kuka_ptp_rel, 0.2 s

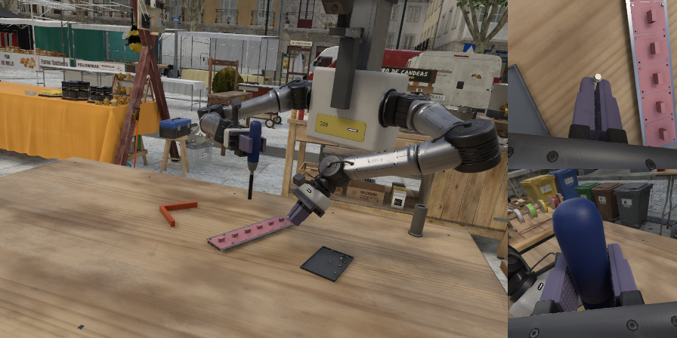R joints 69 32 -78 100 -34 10 -73, 564 41 295, 27 96 1, 96 -27 0, 31. L joints 87 46 -115 122 37 -49 -98, 487 143 98, 50 -30 -81, -34 -93 14, 3. Torso joints 298. Base. Camera 1240 689 501, -69 -66 -28, -71 70 9

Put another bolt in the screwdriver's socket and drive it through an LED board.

R: PTP_REL {A1 0.00, A2 -0.02, A3 0.02, A4 -0.05, A5 0.01, A6 0.03, A7 -0.02}
R: GRIP(0.2)
L: PTP_REL {A1 -5.50, A2 -4.25, A3 3.20, A4 -1.44, A5 -17.92, A6 -3.91, A7 4.96}
L: GRIP(5.5)
